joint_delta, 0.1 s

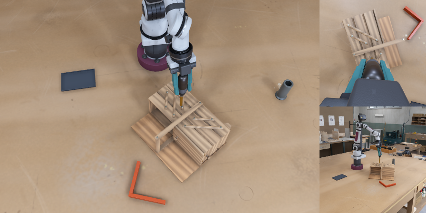R joints -7 2 114 -15 60 -21, 355 51 259, 21 5 -98, 20 -98 -1, 33. Camera 879 -82 1090, -49 5 -87, 13 99 -1

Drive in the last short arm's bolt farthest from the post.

R506496519505484499467
